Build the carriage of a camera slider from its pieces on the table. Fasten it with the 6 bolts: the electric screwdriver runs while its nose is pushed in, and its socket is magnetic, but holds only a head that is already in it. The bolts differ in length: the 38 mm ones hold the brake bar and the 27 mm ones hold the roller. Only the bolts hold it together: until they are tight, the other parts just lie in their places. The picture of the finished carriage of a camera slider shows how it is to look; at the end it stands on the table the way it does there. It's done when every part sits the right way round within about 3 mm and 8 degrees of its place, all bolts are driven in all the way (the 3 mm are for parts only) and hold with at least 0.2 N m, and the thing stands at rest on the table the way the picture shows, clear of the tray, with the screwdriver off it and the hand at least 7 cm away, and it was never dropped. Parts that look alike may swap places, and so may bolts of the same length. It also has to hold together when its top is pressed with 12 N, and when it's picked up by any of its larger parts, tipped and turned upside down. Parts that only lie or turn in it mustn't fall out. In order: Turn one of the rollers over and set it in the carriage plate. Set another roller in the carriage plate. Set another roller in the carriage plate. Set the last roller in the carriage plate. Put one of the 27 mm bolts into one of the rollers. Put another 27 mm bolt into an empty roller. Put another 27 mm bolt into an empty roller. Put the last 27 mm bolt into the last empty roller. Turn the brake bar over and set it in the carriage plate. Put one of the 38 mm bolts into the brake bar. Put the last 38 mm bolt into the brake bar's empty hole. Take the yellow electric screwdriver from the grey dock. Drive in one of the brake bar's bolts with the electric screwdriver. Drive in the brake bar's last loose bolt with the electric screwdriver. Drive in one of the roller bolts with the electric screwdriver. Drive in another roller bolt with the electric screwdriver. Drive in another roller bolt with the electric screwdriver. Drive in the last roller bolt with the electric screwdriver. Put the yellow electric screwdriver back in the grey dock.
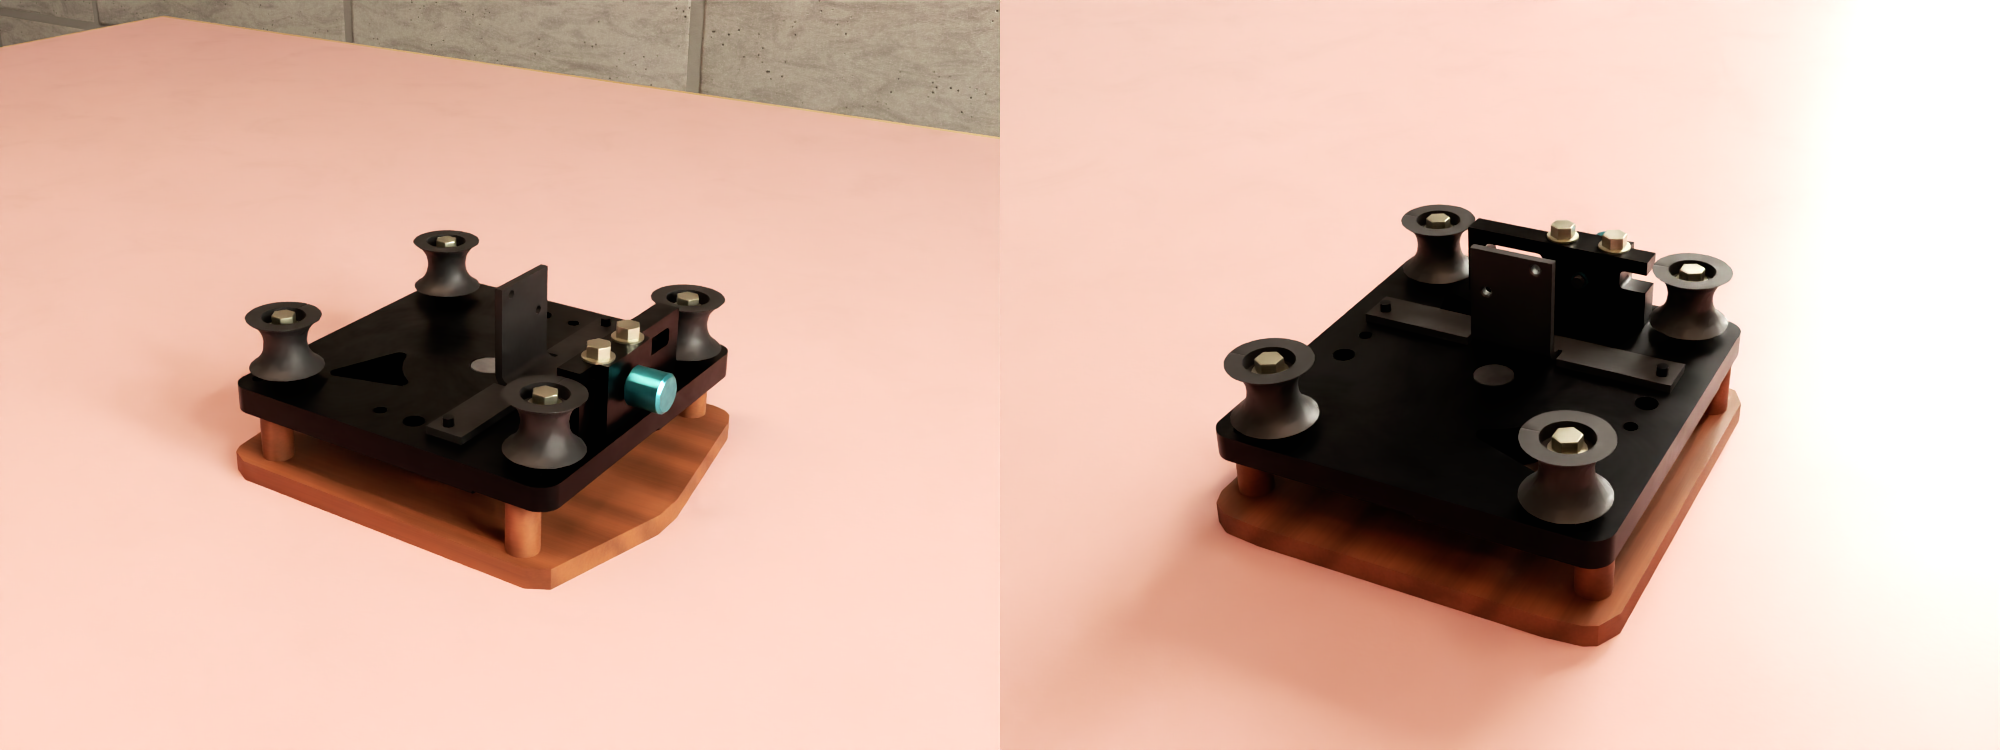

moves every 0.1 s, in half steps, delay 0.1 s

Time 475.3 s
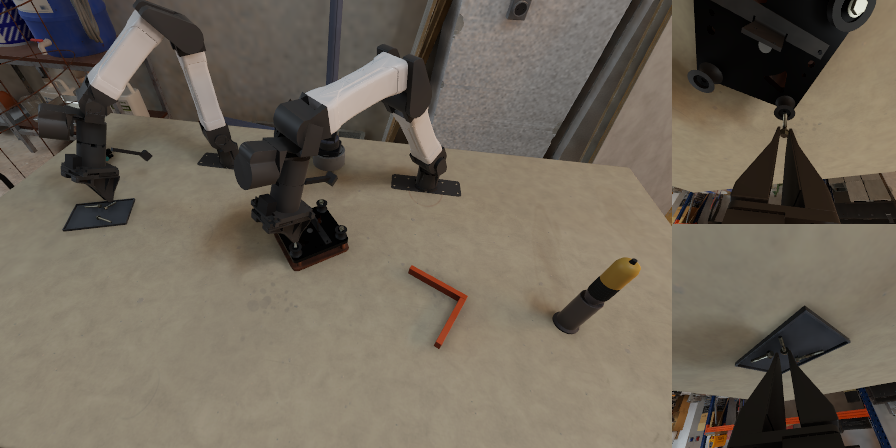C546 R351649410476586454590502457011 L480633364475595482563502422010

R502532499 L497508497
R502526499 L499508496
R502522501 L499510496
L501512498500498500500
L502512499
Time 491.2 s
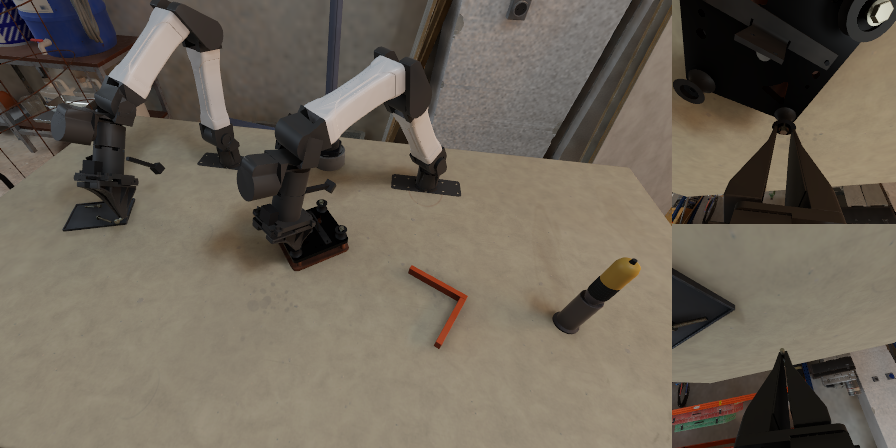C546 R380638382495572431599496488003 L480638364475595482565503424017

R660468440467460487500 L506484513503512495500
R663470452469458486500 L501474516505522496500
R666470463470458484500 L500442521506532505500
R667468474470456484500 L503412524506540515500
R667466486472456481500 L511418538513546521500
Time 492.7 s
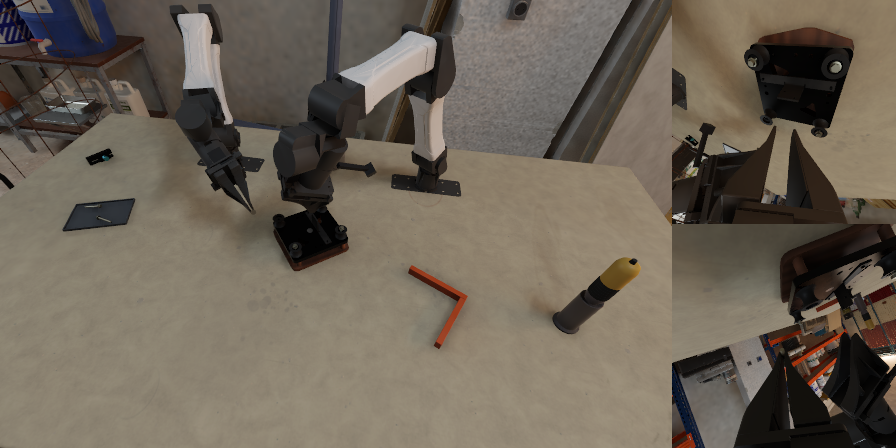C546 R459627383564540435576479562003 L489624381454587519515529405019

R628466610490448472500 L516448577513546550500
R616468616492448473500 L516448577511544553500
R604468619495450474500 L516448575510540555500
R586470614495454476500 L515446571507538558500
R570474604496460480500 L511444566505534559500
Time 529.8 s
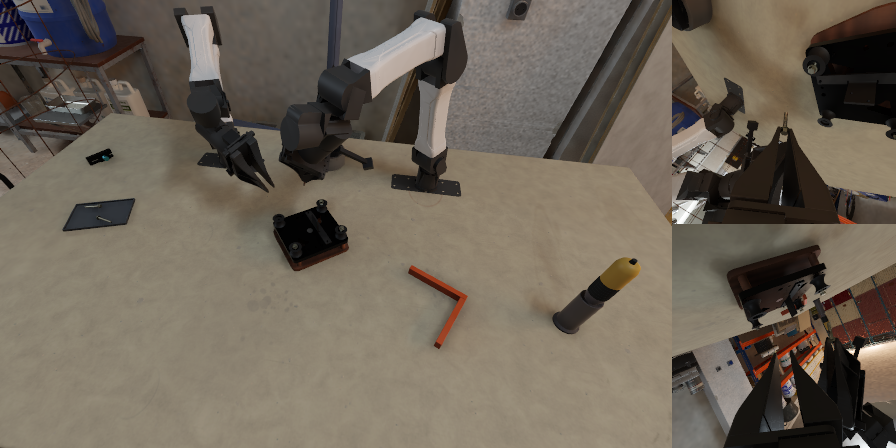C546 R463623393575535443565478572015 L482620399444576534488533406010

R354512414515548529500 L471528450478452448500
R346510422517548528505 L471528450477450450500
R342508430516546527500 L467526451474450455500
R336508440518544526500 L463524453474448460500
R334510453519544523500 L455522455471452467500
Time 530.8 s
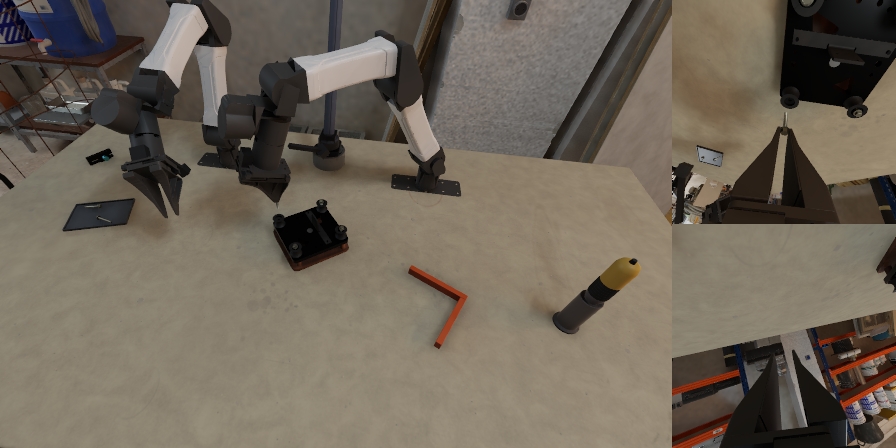C546 R413624371528557423596490527020 L467626387468594494535506406010

R327516522528538517497 L501520496491488498500
R331516533529536514500
R332516545529536512500
R335516555531534512500
R338518567532534509500
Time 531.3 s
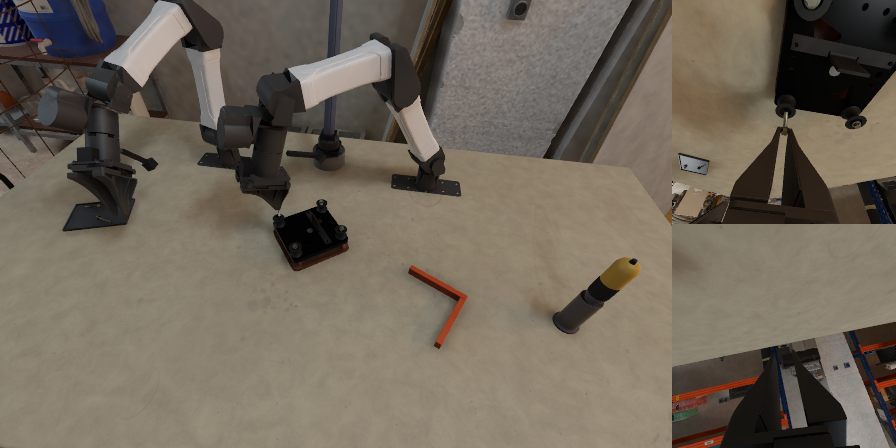C546 R384625373506567426600495504020 L468631386471595490540502408010

R345518575531532507500
R352518585533532505505
R359518594532530503503
R366518604532530501500
R372520611531530499500
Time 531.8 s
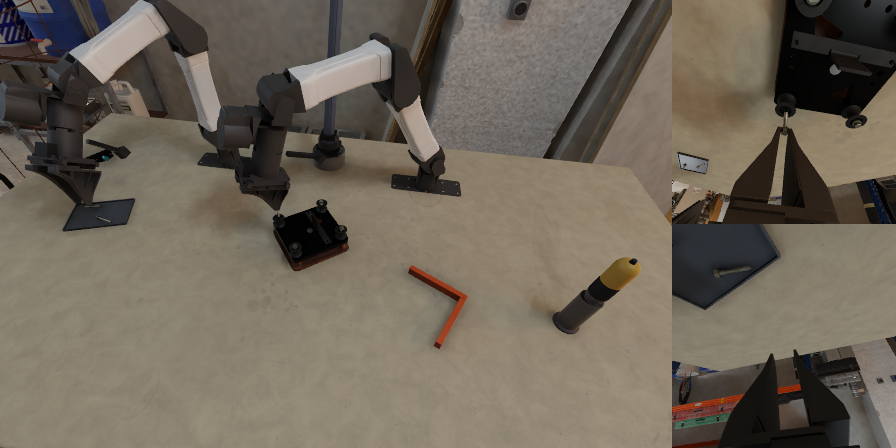C546 R358626384489576436599500483023 L467631386471595489540502408010

R379522619531530499500
R385522628532528497500
R393524634532528495500
R399524638531526493505
R408524642531526491500
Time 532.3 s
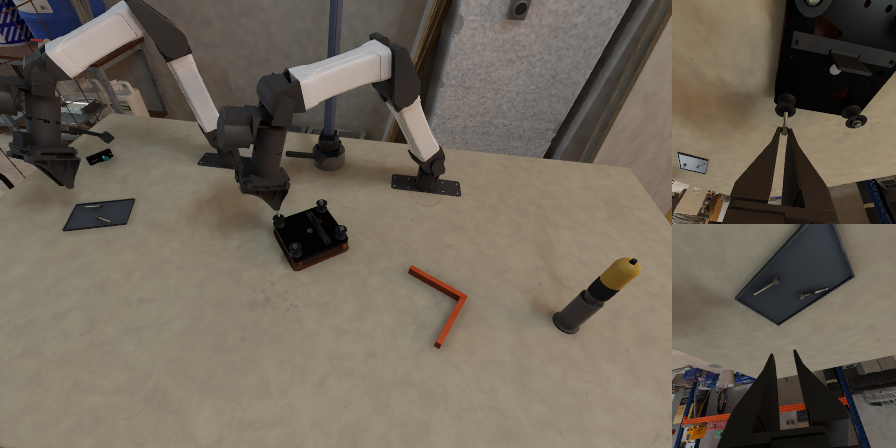C546 R338629402479584450594503466023 L467631386471595489540502408010

R420524645530524489503
R429524648530524487500
R437522654527524486500
R443522661527524484500
R449520665524524482500
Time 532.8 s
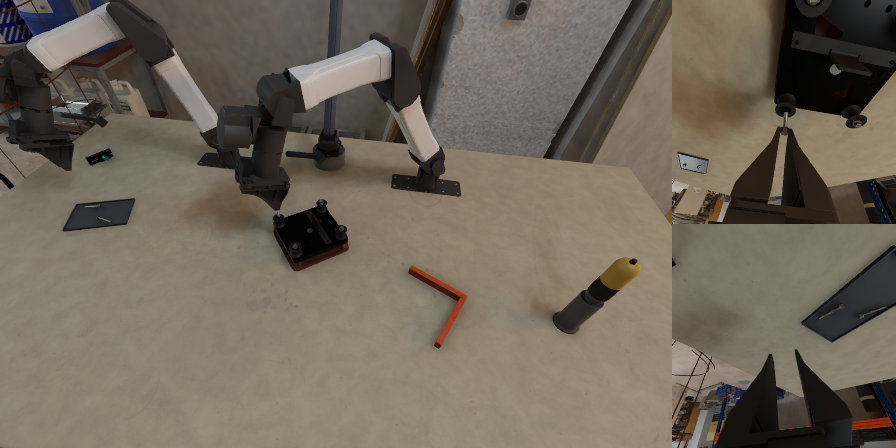C546 R323632425476590464587504452026 L467631386471595489540502408010

R453520664523524485500
R456520661519522488504
R461526643516520491500
R469534622514516492500
R484544588510512491497
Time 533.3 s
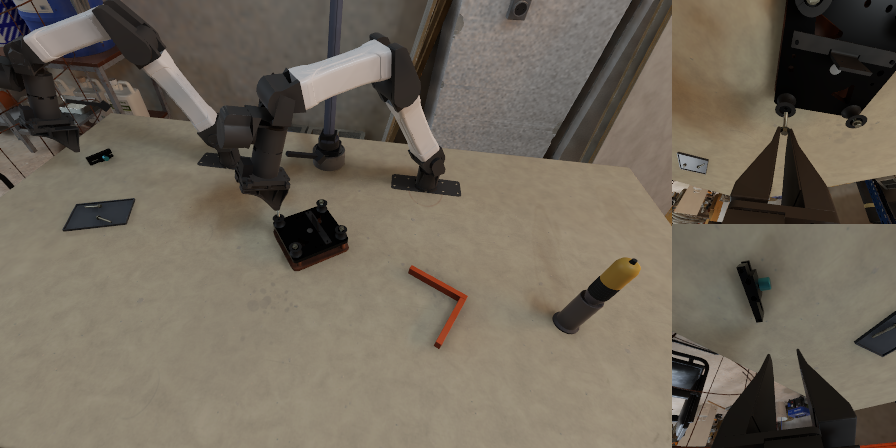C546 R314634450476594476579505439030 L467631386471595489540502408010

R504554555509506487500
R513550530507502488500
R515540514
R515534508503498491500
hold
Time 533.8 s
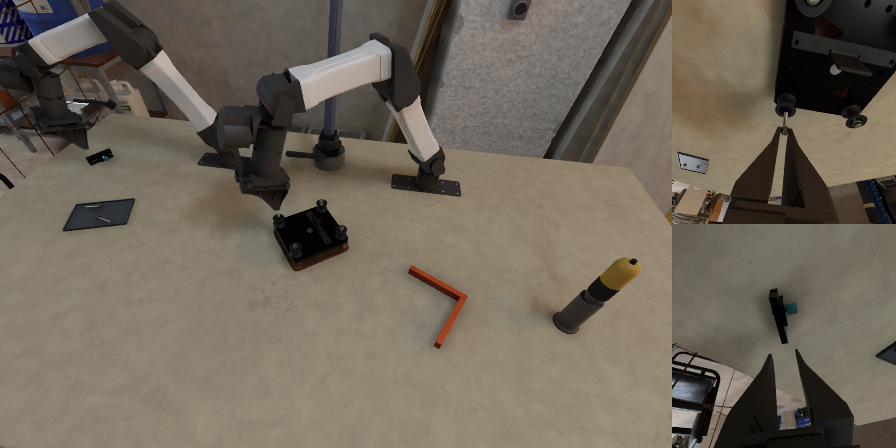C546 R314639459479596480577504436027 L467631386471595489540502408010

hold
hold
hold
hold
hold
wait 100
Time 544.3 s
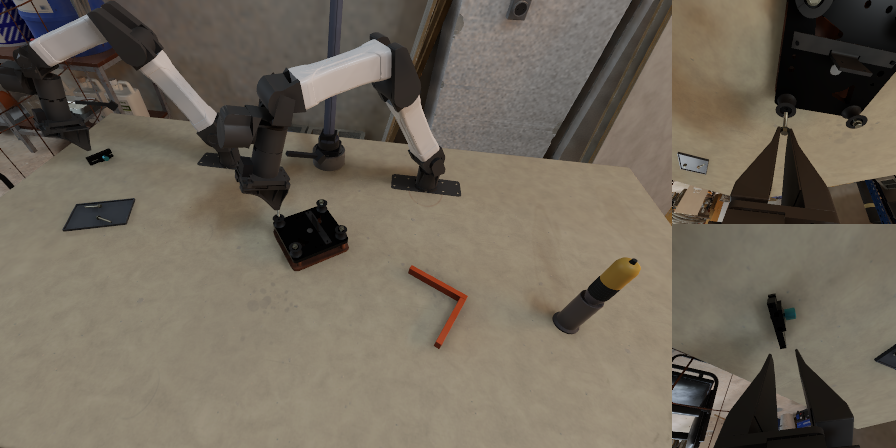C546 R315640459480596480577503436027 L467631386471595489540502408010

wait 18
R497530503499500498500 L498496499499498502500
R490542503498500501500 L496508499
R490554503 L498512499501498502500
R493564504498500499500 L498514499
R497566505497500497500
R499560504496500495500 L498510499
R501550504 L496508499
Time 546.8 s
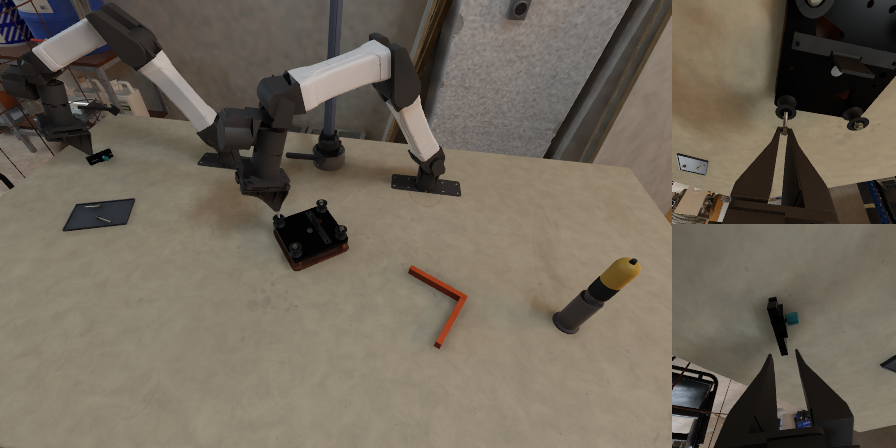C546 R314644459480596480577503436027 L468632386471595490540502408010

L496510501
L498512501500498500500
L499514502
L501516502
L501518502
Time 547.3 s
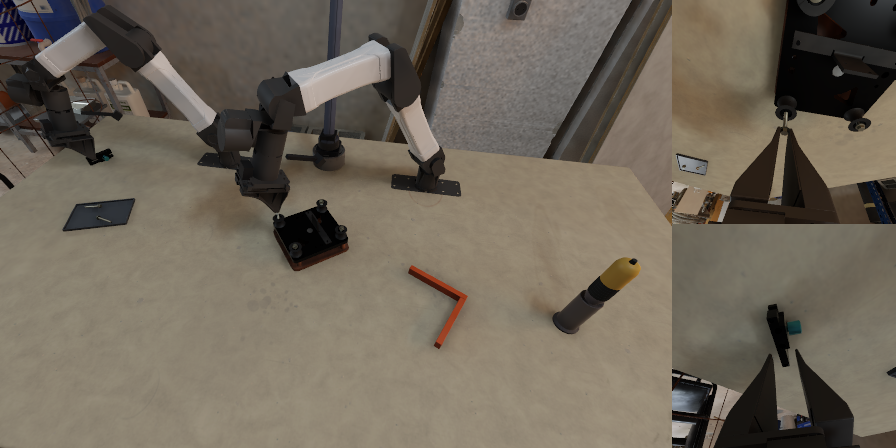C546 R314648459480596480577503436027 L467633386471595489540502408010

hold
hold
hold
hold
hold
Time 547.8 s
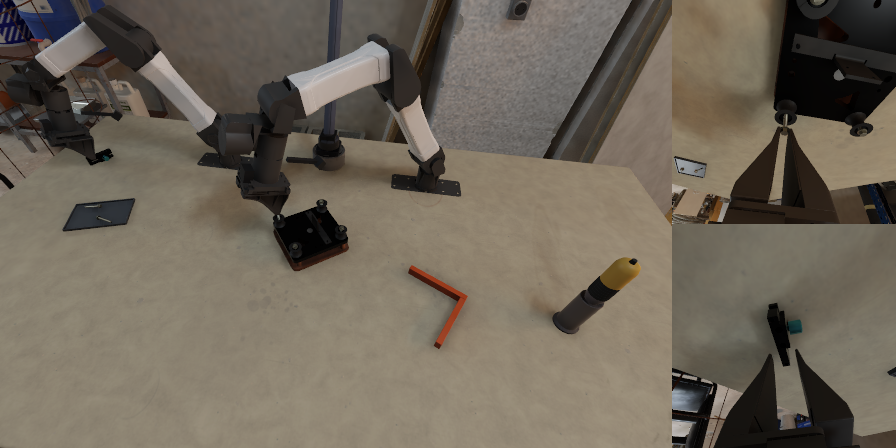C546 R314648459480596480577503436027 L467634386471595490540502408010

hold
hold
hold
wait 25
R505522503499500496473
hold
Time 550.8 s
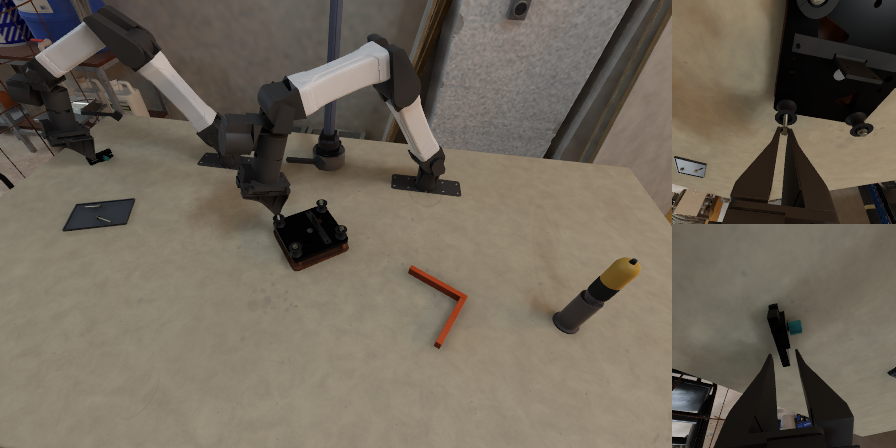C546 R314648459480596480577503436027 L467634386471595490540502408010

hold
hold
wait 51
R504504499497500497500 L500506500500498500500
R499466490496502501500 L499512498499500498500
R492430473492504507500 L499520498501502498500
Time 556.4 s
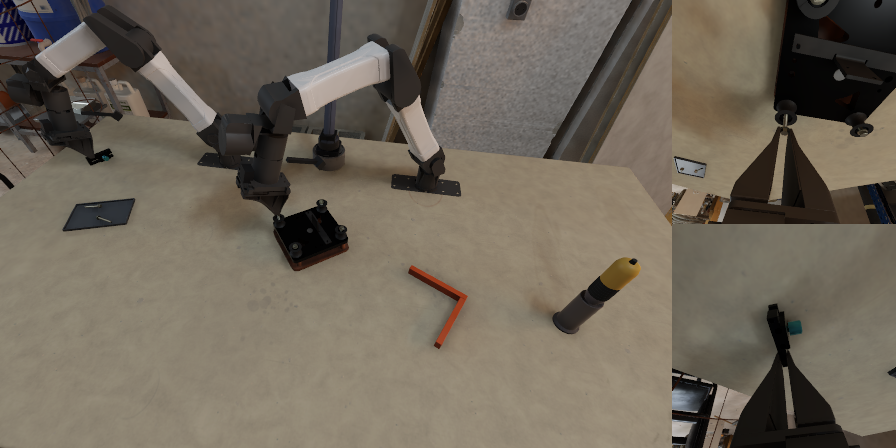C546 R314648459480596480577503436008 L467635386471595490540502408010

R480406446486508515500 L501528498501504496500
R473394414477510521500 L501534498
R479406381469510524500 L501538498
R499426348462508520500 L503540497
R511444326457506517500 L502536499
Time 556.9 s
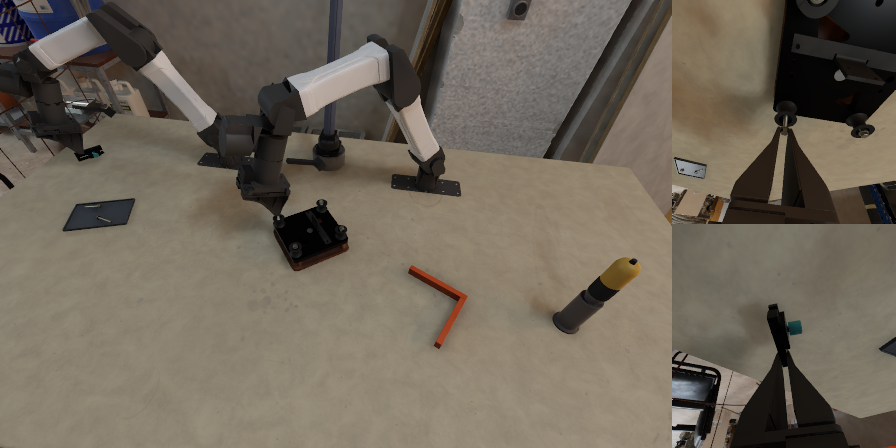C546 R312639451475594475575502434008 L467636386471595490540502408010

R523460318454506514500 L500534500503500495500
R540470317452506508500
R547468319451504504500 L500530500503500495514
R550458323449504505500 L500528500503500495507
R555448325449502503500 L504526501503500495500
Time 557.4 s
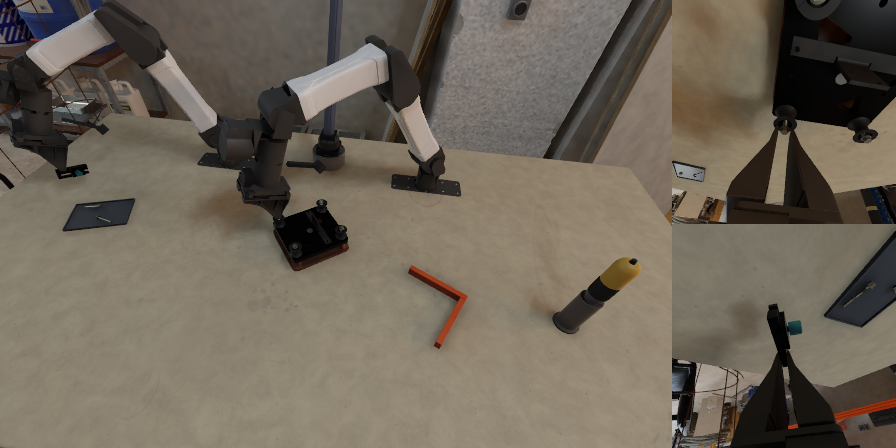C546 R318636424472586458575491434008 L467637386472595490540502408024

R563442331446500501500 L512524507506500492500
R572442335447498497500 L511514507507504494500
R584444340446496493500 L493490498505508503500
R594444345447494491500 L478466490501514512500
R604444350448492486500 L468440482495522526500
